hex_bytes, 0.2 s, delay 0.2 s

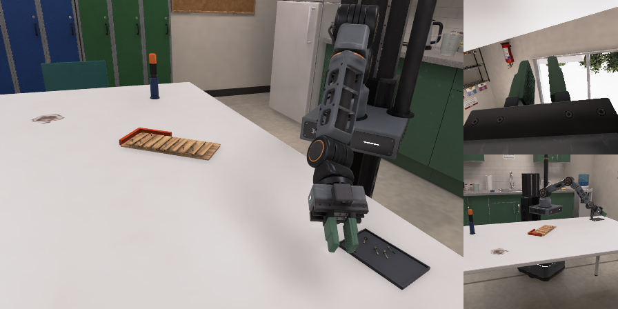R 208 386 496, -3 50 -87, 100 0 -3, 21. Base. Camera 469, 1 41 91, 100 -3 0

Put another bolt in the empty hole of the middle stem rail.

8047F0803800800800C6A6437FF81A
